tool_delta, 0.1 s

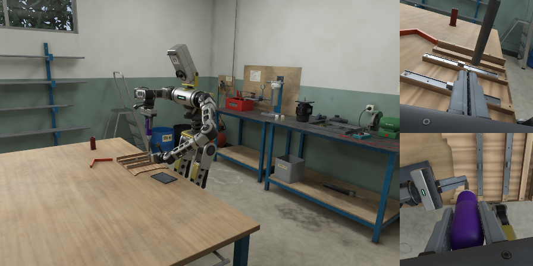R -317 422 1768, -1 100 -1, -71 0 70, 34. L -312 611 1758, -69 17 70, 71 0 70, 2. Base. Camera 708, 1 25 97, 100 -3 0

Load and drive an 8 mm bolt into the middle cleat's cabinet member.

R503499503500500500490 L500500500500500500498 B500500500
